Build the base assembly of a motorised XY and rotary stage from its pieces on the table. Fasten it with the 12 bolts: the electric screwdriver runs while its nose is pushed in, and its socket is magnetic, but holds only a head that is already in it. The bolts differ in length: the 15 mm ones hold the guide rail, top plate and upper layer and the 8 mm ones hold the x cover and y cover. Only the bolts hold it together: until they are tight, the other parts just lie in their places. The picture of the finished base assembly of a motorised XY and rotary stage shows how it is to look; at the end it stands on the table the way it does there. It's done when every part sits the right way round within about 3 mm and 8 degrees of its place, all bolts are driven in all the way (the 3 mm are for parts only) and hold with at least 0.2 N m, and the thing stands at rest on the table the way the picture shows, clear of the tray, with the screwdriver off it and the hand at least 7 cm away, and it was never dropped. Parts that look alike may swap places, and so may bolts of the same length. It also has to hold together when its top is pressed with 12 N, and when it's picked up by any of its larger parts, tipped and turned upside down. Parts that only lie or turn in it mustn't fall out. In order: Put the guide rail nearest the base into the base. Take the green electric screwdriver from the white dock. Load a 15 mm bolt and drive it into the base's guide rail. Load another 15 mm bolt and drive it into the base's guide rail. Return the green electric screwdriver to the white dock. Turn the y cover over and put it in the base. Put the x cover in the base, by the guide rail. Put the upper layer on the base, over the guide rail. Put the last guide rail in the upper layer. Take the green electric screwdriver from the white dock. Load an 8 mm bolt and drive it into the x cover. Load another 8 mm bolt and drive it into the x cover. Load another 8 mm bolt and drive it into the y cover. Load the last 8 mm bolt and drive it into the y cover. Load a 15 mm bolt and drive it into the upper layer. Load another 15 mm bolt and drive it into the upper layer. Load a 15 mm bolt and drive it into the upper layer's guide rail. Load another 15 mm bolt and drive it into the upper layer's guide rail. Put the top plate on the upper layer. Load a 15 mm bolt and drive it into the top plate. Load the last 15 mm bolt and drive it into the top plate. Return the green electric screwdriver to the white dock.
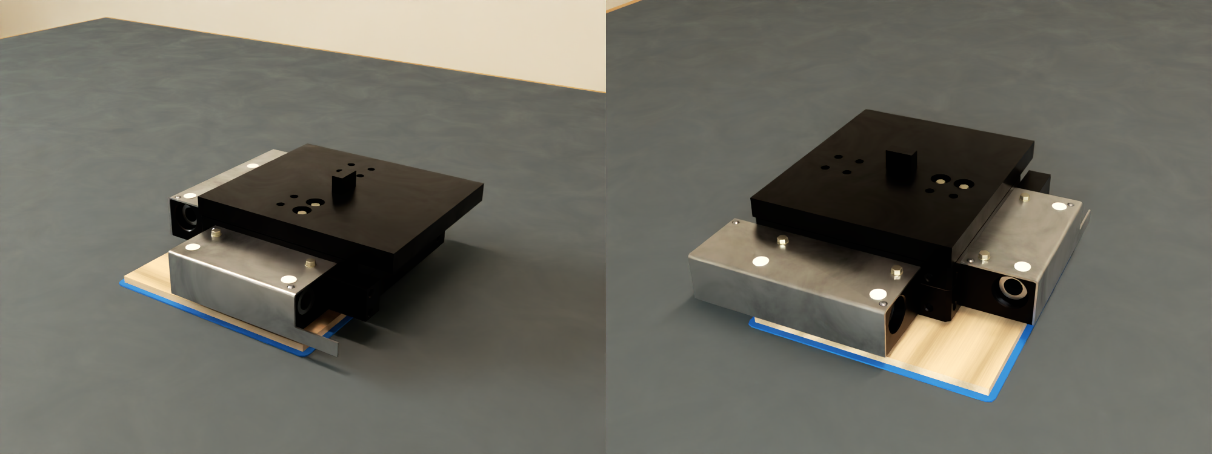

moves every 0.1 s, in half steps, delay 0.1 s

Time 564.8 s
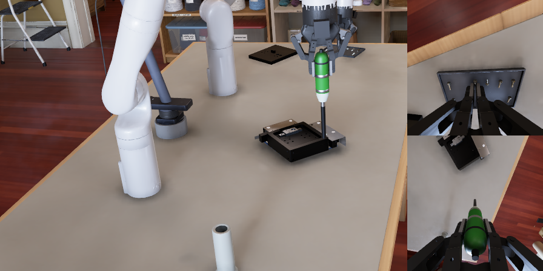C526 R554636588500600500600500491031e476548592 L610711837492599491576500435002e576586794

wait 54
L500500500
hold
L500490500
L500480500
L499462498500504500500
L496454491498510501500
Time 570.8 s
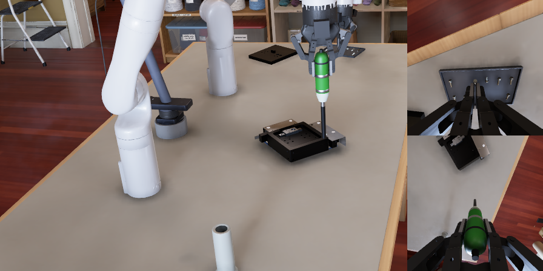C526 R554636588500600500600500491031e476548592 L610708837492599491576500435002e576585794

L490450478497520503500
L481454462494532507500
L475466445490544508500e489476472
R499498503 L468476437488550509500
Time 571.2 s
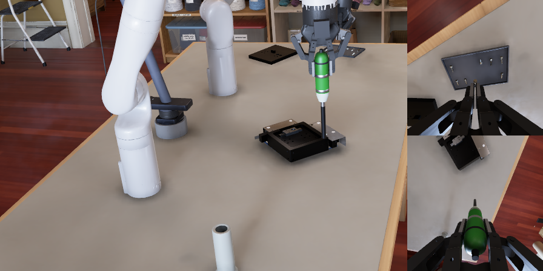C526 R554636588500600500600500491031e476548592 L606698830487599489560499420003e571578790

R500492511 L465488432486552509500
R498484522500498500500 L469496429485554510500
R497478537500494500500 L466502423482554509500
R494478552500492500500 L465502424480554510500
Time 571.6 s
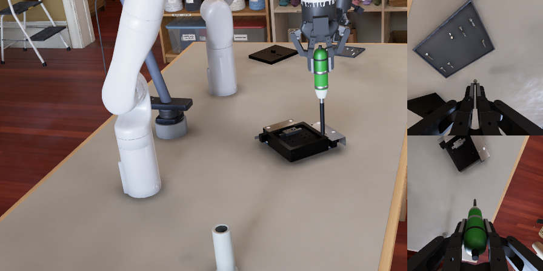C526 R553633592500600500600500493031e475547593 L599697815476596486525492404002e570574785

R491484566500492500500 L465500425479552508500
R490492574500492500500 L465502424478552509500
R489502577500492500500 L465498425477550507500
R489506577500492500500 L466500423474550506500
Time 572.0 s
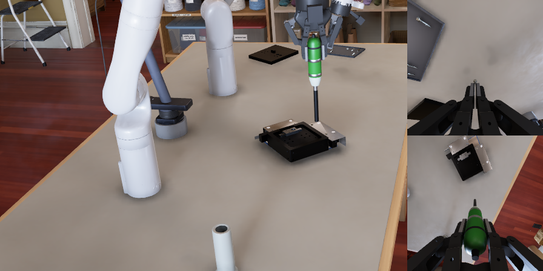C526 R552632605500600500600500498031e474546596 L593697801466592483493479402002e569573783

R489506579500492500500 L467500425472550506500
R489506579500492500500 L465502425472550506500
R492504580502490499500 L465502424470550505500
R492504580502490499500 L463502426470548505500
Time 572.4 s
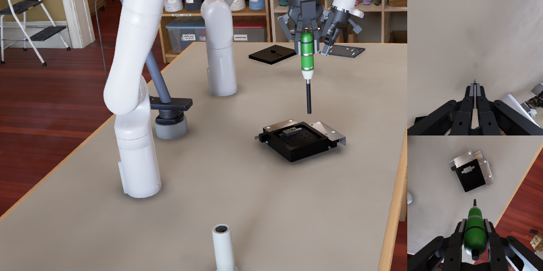C526 R549633621499600500600501504031e474546601 L586697785456587480460461417002e569572781

R492506580500492500500 L464500428467546504500
R490508581500492500500 L465500424465544505500
R488508582500492500500 L466498423465544505500
R488508580500492500500 L465500424465544503500
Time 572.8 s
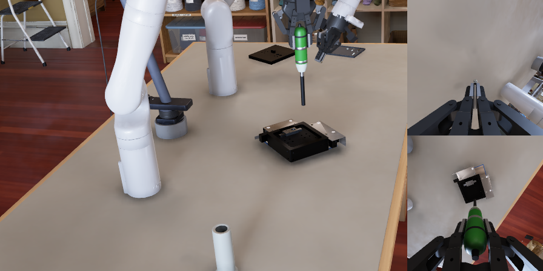C526 R547635640500600500599500511031e476547607 L577697768445580477436441450002e570573780

R489508579500490500500 L464500428462544502500e512514493
R490506581502490499500 L465500430460542502500
R490508581502492499500 L465500425460540502500
R490510581500492500500 L466502423460538502500
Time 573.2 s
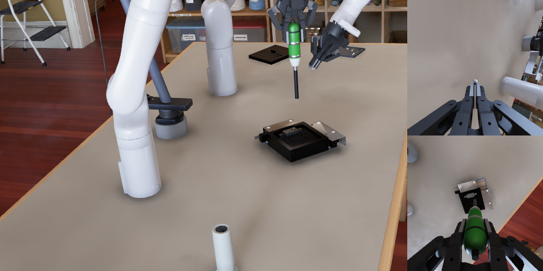C526 R545637654500600500599500516031e479548611 L571697754437573474428433485002e572575779

R489510577500492500500 L466502423458538503500
R486508576502492499500 L467500425458538501500
R488506575502492499500 L465500425455536500500
R488506580500490500500 L465498424455534500500
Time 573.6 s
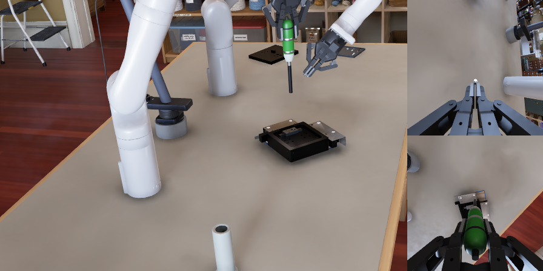C526 R543639670500600500598500522031e484550618 L564697738429565473429434525002e577581779

R490506581500490500500 L463498424453534501500
R489508579500492500500 L464500422453532501500
R492516574500492500500 L465502425453530501500
R493526571500492500500 L466500427451530500500
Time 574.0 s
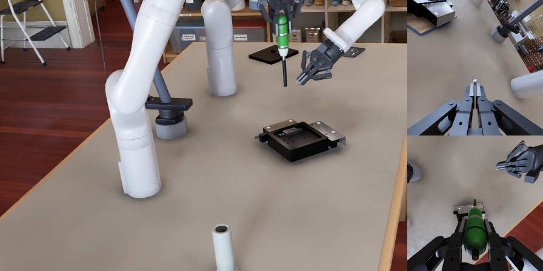C526 R540641689499600500596501529031e490555629 L555697720421554471442451565002e584591778

R494536558500492500500 L465502430451528500500
R496538546502494499500 L463506431449526500500
R497542531502496499500 L464514439451524500500
R496538517 L466524449452520499500
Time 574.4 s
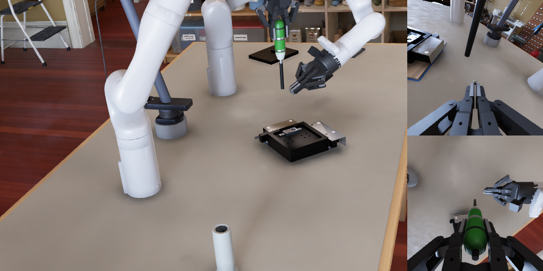C526 R540648698499600500594501533031e493559635 L549697708416545470456476586002e589601777

R498536505 L471534464463516499500
R500534500 L477540479474510499500e519560495
R500532500 L488536490485506499500
R498524501 L496528495494502500500
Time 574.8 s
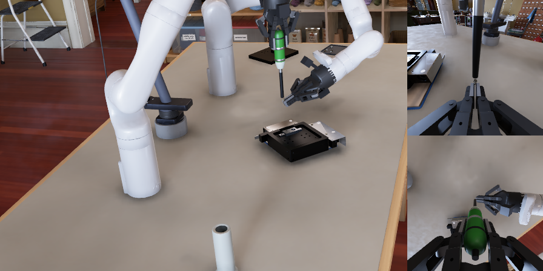C526 R539657700500600500594500533031e495561637 L543706701413538469466499594002e595618776

R498514501 L501516497497500499500
R500506500 L500510500
hold
hold
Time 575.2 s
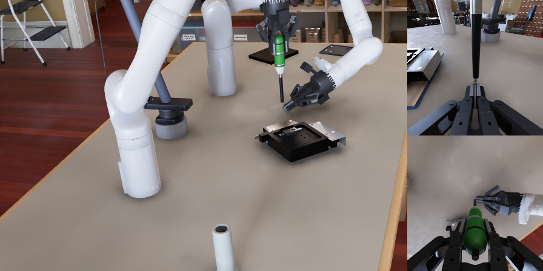C526 R539660700500600500594500533031e496561637 L543708701413537468466500594002e596620776

hold
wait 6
R500502500
R500506500
R500506500
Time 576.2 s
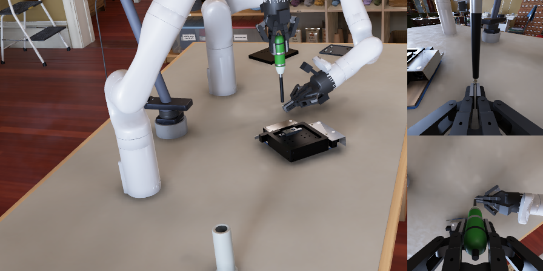C526 R539660700500600500594500533031e496561637 L543708701413538468466500594002e595620776

R502504499
hold
hold
hold
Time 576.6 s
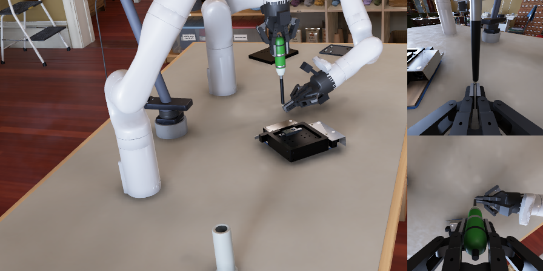C526 R539661700500600500594500533031e496562637 L543708701413538468466500594002e595620776

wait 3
R498502501
R498506501
hold
L500500500
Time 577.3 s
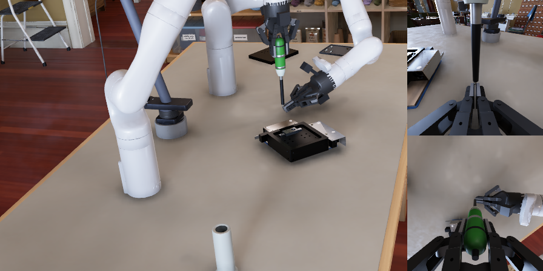C526 R539662700500600500594500533031e496562637 L543708701413538468466500594002e595620776

hold
hold
hold
hold
R500500500500490500500
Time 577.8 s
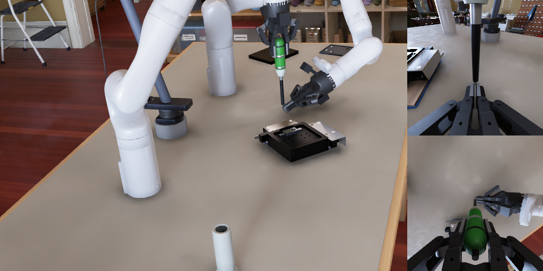C526 R539662700500600500594500533031e496562637 L543708701413538468466500594002e596620776

R502500499500470500500
R504500499500452500500
R504500499501446502500
R502500499500444500500
